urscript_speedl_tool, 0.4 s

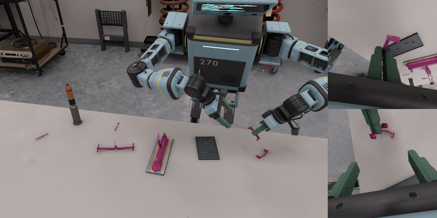R 271 659 827, 72 69 -7, -26 18 -95, 85. L 401 738 818, -48 85 22, -70 -22 -68, 4. Base. Camera 861, 0 60 80, 100 0 0

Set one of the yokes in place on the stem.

speedl(in_tool([-0.001, 0.000, 0.008, 0.00, 0.00, 0.00]), a=5) # right
rq_move(58) # right
speedl(in_tool([-0.104, 0.110, 0.018, -0.29, -0.31, 1.58]), a=5) # left
rq_move(254) # left
set_base([0.000, 0.000, 0.000])
